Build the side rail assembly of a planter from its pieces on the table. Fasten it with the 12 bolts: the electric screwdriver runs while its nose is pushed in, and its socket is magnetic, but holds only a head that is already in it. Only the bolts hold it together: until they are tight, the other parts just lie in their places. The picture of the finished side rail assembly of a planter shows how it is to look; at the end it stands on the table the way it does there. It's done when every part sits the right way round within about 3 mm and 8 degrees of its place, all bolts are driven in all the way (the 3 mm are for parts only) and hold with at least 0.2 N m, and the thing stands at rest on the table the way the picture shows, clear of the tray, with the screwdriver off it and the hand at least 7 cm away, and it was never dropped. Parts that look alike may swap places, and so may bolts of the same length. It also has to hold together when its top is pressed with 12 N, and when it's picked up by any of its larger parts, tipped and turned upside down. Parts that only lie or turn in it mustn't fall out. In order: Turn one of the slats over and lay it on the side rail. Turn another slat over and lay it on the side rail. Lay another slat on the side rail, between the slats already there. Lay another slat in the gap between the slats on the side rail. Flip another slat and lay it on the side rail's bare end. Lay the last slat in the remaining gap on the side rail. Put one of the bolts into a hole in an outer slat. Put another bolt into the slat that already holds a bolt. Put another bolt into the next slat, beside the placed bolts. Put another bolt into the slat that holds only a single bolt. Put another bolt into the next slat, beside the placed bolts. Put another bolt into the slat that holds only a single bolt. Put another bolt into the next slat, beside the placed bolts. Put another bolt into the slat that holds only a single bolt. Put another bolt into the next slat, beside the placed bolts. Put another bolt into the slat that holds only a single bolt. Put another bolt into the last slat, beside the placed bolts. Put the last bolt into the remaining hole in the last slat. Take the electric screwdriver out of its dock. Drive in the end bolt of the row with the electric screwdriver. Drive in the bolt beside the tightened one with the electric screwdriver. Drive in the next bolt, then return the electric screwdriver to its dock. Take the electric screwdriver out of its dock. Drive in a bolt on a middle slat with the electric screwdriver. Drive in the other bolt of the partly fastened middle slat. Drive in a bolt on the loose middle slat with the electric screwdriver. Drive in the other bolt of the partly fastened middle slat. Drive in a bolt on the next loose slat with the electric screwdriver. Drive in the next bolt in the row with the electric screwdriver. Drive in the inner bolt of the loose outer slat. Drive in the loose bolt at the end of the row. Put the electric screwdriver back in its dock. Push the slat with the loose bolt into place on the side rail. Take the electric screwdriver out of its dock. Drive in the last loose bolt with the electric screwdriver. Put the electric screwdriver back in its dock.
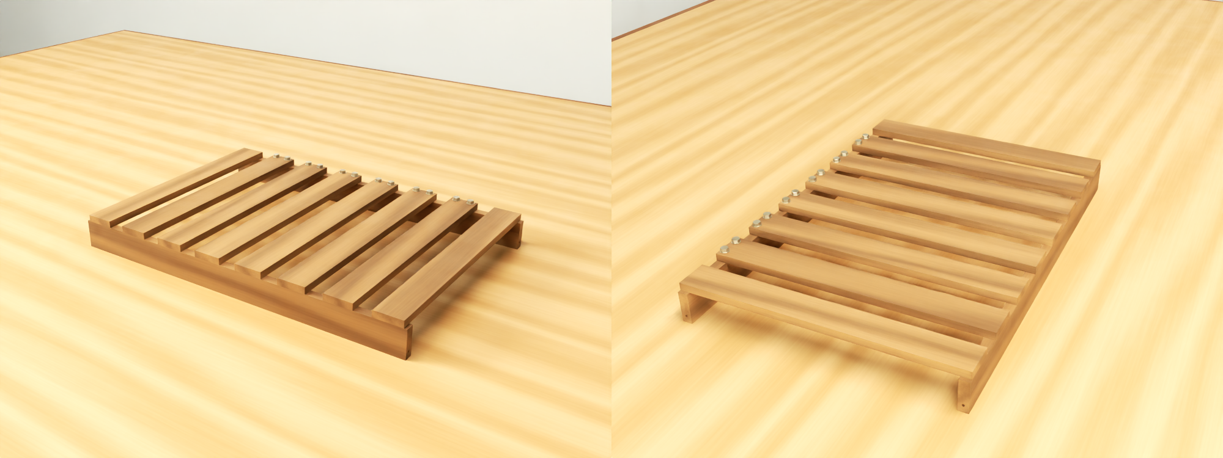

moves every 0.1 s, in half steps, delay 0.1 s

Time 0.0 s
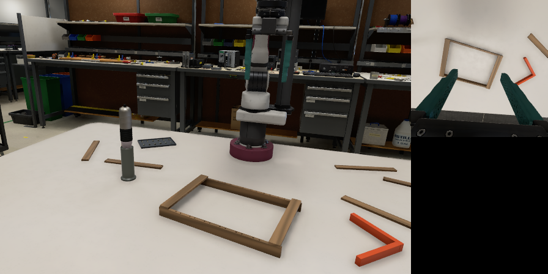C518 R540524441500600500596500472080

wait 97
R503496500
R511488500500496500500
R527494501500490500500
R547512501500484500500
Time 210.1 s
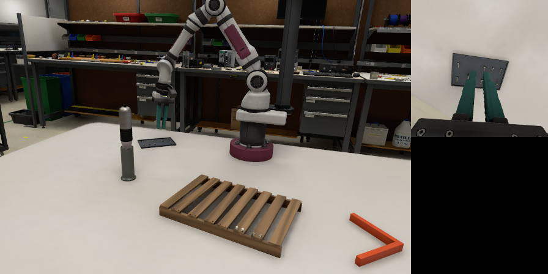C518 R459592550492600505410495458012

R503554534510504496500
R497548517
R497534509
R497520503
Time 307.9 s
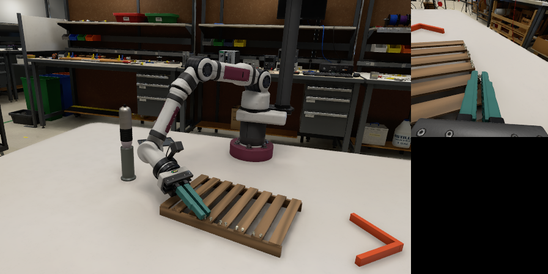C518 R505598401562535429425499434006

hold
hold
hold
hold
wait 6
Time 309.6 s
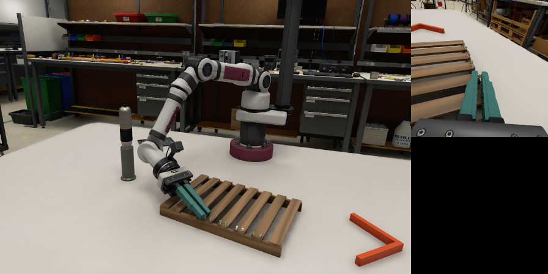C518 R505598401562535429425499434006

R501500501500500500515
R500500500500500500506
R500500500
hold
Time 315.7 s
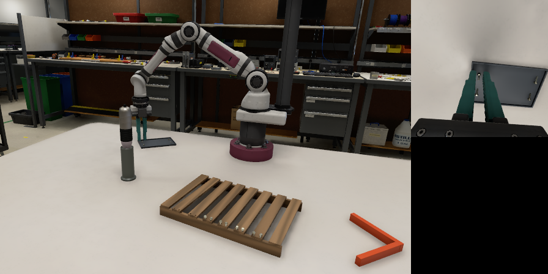C518 R438606553500600500593500538012

R504502501
R506500503
R509498503
R507500504
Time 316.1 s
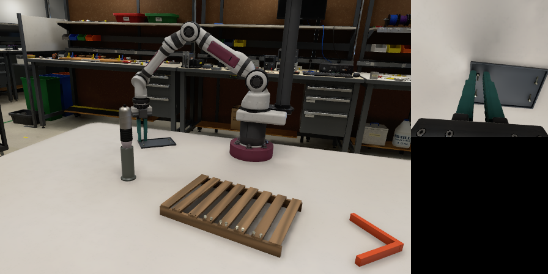C518 R439606554500600500593500538012

R506500503
hold
hold
hold
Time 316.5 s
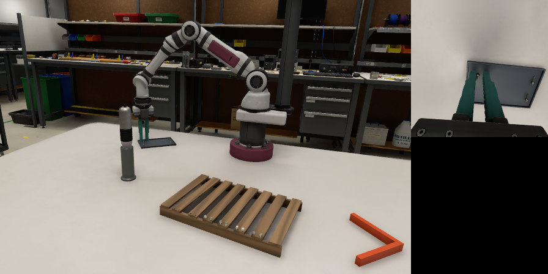C518 R440606554500600500593500538012

hold
hold
hold
hold
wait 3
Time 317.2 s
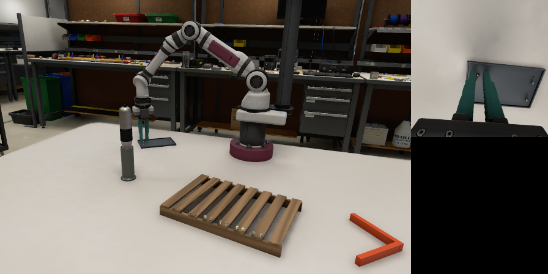C518 R440606554500600500593500538012

hold
hold
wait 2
R499496501
R497492500
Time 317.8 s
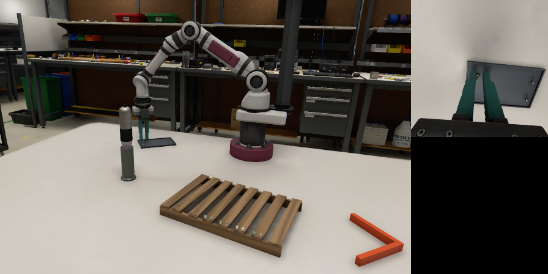C518 R439605554500600500593500538012

R499494499496508499500
R499496501489516497500
R500498503484520496500
R500498500484522496500
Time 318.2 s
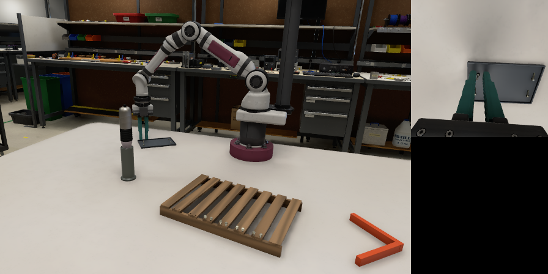C518 R439604554502600493596500528012

R500500500490516496500
R500500500
hold
hold
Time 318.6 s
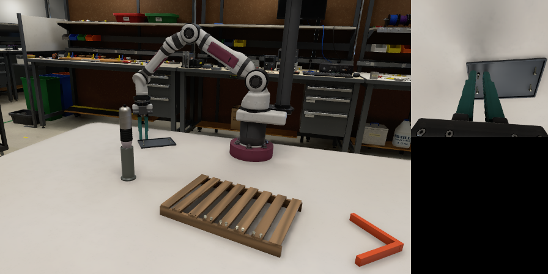C518 R439604554503599488598500521012

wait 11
R499504499
R499508499
R500510500
R503508500
R500506500
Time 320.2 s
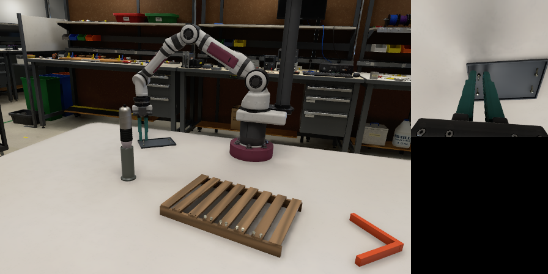C518 R439606554503599488598499521012

hold
R500502500
R500500500500500500497
R500500500500500500505
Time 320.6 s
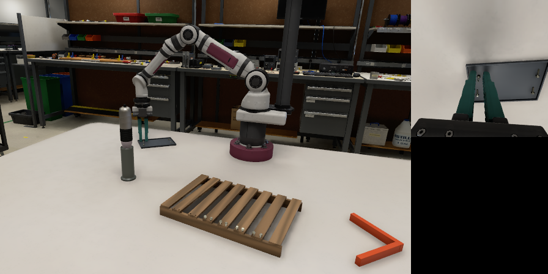C518 R439607554503599488598499521012

hold
R500500500500500500497
hold
hold
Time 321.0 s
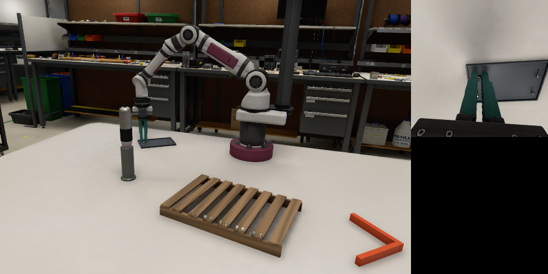C518 R439607554503599488598499521006

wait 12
R501498499
R504488490499504501500
R510478476497512503500
R519476452494526503500
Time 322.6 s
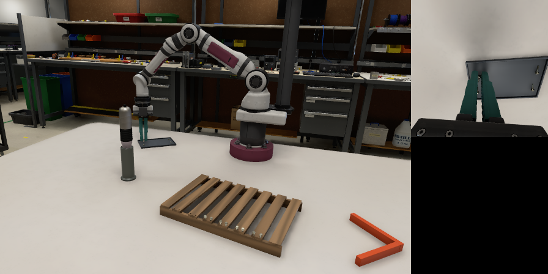C518 R440604552501599487599501517006

R526480430489538503500
R534484413483546500500
R541486403480550497500
R544488400479550496500
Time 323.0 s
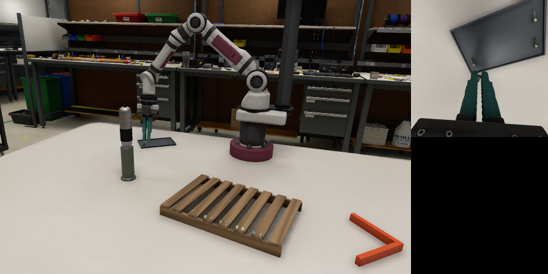C518 R448600531493597477598502479006

R545490402476550493500
R542490405473550488500
R540488405471550483500
R537488402471548481500
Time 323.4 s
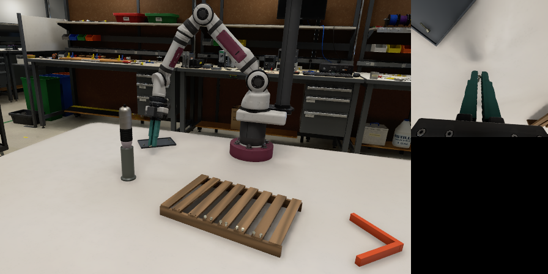C518 R456598512490593465585489449006

R535490400471546478500
R537492402470544474500
R538492403470542468500
R538490403470542465500
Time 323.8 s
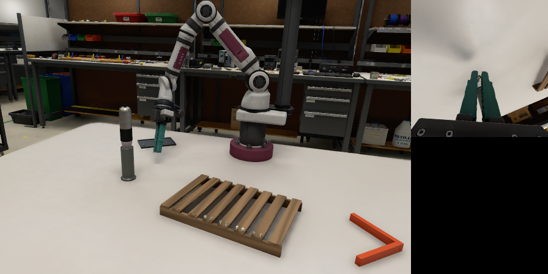C518 R464596491493586450559463428006

R537488405471542461500
R535490403474538458500
R535494400474536455500
R539496399475534451500
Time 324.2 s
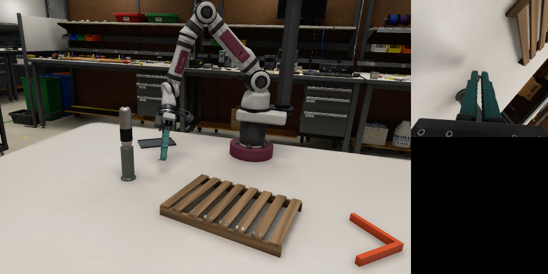C518 R472594470500577436520437425006

R542496399478532448500
R541494400481530445500
R541490400482528441500
R540490402486524439500
